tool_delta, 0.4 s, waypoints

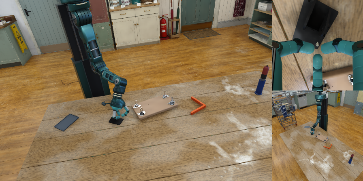R -200 840 933, 1 100 -1, 50 0 86, 15, tips 0 -16 137, 14 8 136, -14 8 136. Base. Camera 870, -6 56 82, 99 11 0

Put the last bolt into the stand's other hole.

R503499486500501501499t500500500i500500500m500500500 B500500500
